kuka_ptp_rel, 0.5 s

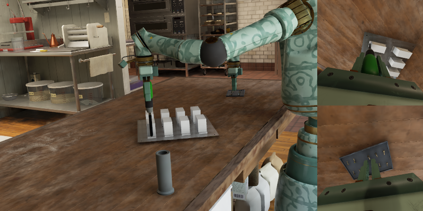R joints 73 55 -86 81 102 -84 -137, 507 -380 30, -1 0 -100, 16 -99 0, 9. L joints 69 54 -49 74 112 -124 -90, 543 445 173, 0 0 -100, 57 -82 0, 34. Torso joints 306. Base. Camera -203 1546 476, 52 -82 -25, -85 -52 -7

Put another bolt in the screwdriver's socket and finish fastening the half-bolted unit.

R: PTP_REL {A1 -1.07, A2 -0.73, A3 0.06, A4 -0.90, A5 -1.28, A6 1.58, A7 -0.34}
R: GRIP(9.6)
L: PTP_REL {A1 -0.14, A2 -0.07, A3 0.03, A4 -0.07, A5 -0.20, A6 0.20, A7 -0.15}
L: GRIP(0.9)
